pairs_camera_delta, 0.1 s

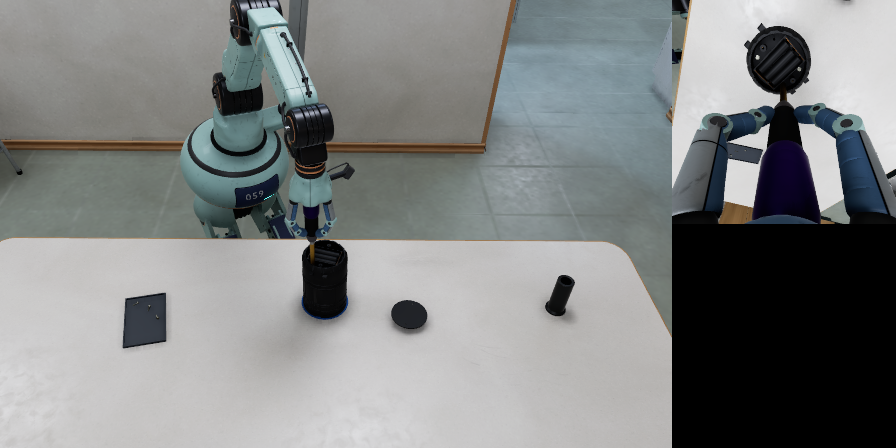R -53 8 1259, -2 76 65, 2 65 -76, 21, tips 0 -19 146, 17 10 146, -15 9 145. Base. Camera 1109, 1 -75 -66

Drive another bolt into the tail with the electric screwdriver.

position x=+0 y=+2 z=+2 rotation rx=+0.2 ry=+0.0 rz=+0.0 grip=-1 thumb thumb_x=+2 thumb_y=+31 thumb_z=-20 index index_x=-37 index_y=-26 index_z=-36 middle middle_x=+30 middle_y=-18 middle_z=-24 | base forward=+0 left=+0 turn_left=+0.0
